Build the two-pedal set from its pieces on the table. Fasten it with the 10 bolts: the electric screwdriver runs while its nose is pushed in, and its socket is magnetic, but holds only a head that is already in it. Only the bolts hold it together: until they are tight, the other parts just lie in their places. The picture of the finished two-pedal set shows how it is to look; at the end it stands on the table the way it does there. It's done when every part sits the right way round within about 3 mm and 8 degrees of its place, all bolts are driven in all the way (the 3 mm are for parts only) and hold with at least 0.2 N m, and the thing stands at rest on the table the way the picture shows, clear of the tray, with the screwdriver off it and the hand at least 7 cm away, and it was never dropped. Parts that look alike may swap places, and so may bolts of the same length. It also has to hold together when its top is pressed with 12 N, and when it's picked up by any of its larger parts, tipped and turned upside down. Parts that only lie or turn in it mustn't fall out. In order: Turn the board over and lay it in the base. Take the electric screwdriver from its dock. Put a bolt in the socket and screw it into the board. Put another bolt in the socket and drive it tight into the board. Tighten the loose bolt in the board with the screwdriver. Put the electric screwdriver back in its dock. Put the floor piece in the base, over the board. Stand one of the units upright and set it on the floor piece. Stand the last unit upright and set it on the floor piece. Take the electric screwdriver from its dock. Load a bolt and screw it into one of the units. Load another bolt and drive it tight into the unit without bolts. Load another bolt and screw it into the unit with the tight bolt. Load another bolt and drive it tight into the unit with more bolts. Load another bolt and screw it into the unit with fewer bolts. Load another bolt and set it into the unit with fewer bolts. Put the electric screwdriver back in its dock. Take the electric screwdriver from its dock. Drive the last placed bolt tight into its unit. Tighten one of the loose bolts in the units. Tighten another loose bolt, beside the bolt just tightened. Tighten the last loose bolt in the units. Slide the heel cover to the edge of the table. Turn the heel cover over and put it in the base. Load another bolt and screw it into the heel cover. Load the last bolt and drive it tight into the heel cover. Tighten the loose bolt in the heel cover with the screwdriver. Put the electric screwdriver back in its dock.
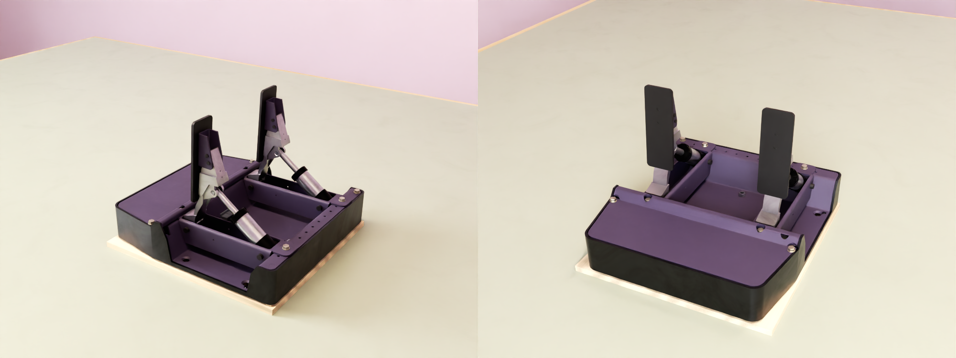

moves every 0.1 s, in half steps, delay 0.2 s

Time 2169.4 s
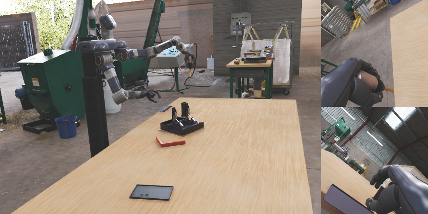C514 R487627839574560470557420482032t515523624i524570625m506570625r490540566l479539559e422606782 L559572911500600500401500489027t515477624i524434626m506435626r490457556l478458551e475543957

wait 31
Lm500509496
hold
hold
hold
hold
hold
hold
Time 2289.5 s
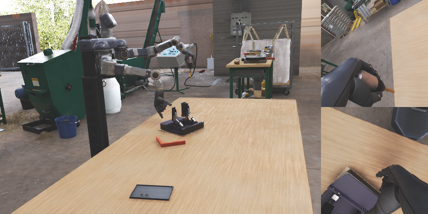C514 R502622722557564449451577541071t515488623i515604624m506544575r490540566l479539560e415549739 L559572910500600501401500489022t514474624i524437625m506437625r490457556l478458551e475542958

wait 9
R494498500501504498500t500508501i500495501 L496496499
R482494496504514495500e489494496 L495492490500502500500m499511495
R469490491506528489500t500513501i500491501 L492488480500504500500
R455486482508542482500t500512497i500493499 L490484469500506500500
R445484475512552477500t500513491 L487482464500508500500
R441484475513556475500t501514483i500498498 L485480463500508500500
R442482478513558475500t501510486i500494489e436504497 L486480466500508500500
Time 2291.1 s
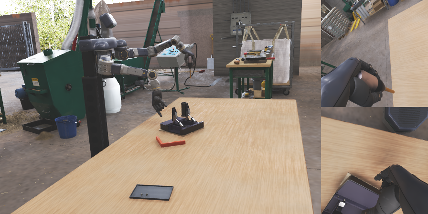C514 R496620719551562441466578553051t515501624i515592627m506544575r490540566l479539560e408549737 L558570906500600501400500492022t514474624i524437625m505437625r490457556l478458551e476541956

R444482479513558475500t501512490i501489482 L486482466500508500500
R446482477512558477500t501511496i501490483 L487484464500508500500
R448482480514558477500t501511499i501491491 L487484464500508500500
R446480477514558477500t500505500i501489498e447508507 L486482461500508500500
R446480477515558475500t500502500i501488500 L484480461500510500500e509486480
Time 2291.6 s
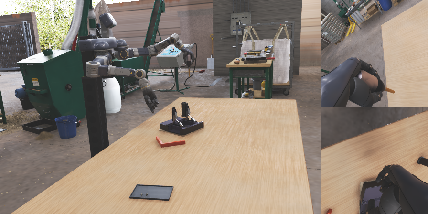C514 R480616712528561426518572567025t517521607i516579610m506544575r490540566l479539560e389551736 L555566896499600501400499499022t514474624i524437625m505437625r490457556l478458551e479539952

R447480475515558475500t500497500i500500499e449508512 L485478459500510500500
R449480476514558477500t500500499i500499499m500500498r500500499l500500499 L485478459500508500500
R448480478514558477500t500506497i501494497m500500497r500500497l500500497 L486480461498508499500
R448484478514558477500t501511496i502488496m500500497 L485484463498508499500
R450482479512558477500t501510497m500500497r500500497l501500497 L486480466500508500500
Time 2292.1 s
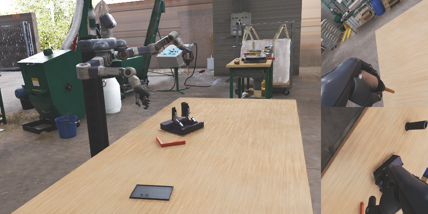C514 R465611705501569427566554552017t517525606i517570607m506544574r490540566l479539560e374553739 L552561885499600501400499508022t514474624i524437625m505437625r490457556l478458551e481535947

R451482477514558477500t501507498i501493498m500500497r500500497l501501497e464512517 L485480465500508500500
R451482477515558475500t500504500i500496500m500500497r500500497 L486480466500508500500
R453482477515558475500t500493504i499506504m500500499r500500499l500500499 L487480464500508500500
R453482477515558475500m500500502r500501504l500499505 L488480462500508500500
R453482477514558477500m500500503e477510517 L486480461500510500500
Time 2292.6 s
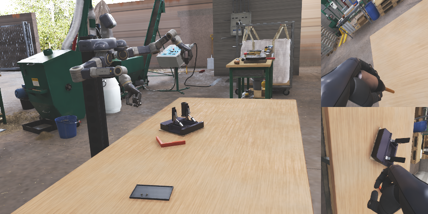C514 R451607699482580443594531513000t518537603i519557604m506543569r490540561l479540555e363558745 L549557874500600501401499515022t514474624i524437625m505437625r490457556l478458551e484533941

R453482477512556477500m500500505e483524519 L485480459500510500500
R453484477512556477500r500500502l500500501e501572528 L485480459500508500500
R450486479514558477500e516594533 L484480461500508500500
R449486476514558477500e520574528 L485482463498508499500
R449484476512558477500e518550521 L486484466498508499500
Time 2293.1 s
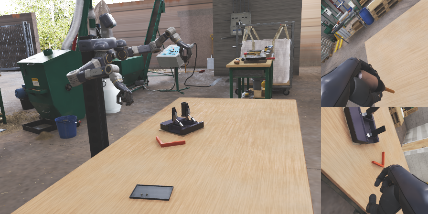C514 R437603692477593470590509458010t518529607i518565607m506543574r490541565l479539560e358573753 L545552862499600502403499524022t514474624i524437625m505437625r490457556l478458551e486530932

R450482479512558477500e523546519 L487482470500508500500
R452480481512558477500e537550517 L485480469500508500500
R453484482512558477500e546550514 L486482466500508500500
R455488482512554479500e547542510 L489482464500508500500
R465490486508544484500e540528505 L490484473500506500500
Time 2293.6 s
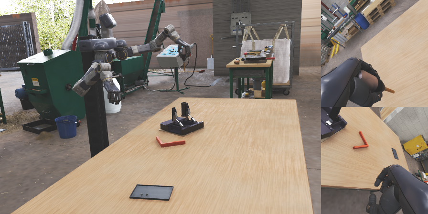C514 R425599686489599492556500417010t518529607i518565607m506543574r490541566l479539560e366587758 L542548852499600502405499532022t514474624i524437625m505437625r490457556l478458551e487527925

R475492492506530489500e529516502 L493488485499504497500
R486494497 L495494496
R495496502500504500500
hold
hold
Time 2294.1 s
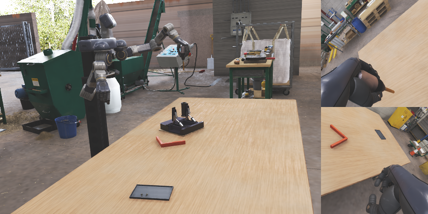C514 R418598683499600501529501404010t518529607i518565607m506543574r490541566l479539560e372591759 L541546846500600502407500536022t514474624i524437625m505437625r490457556l478458551e488526922

L497496501
hold
hold
hold
hold
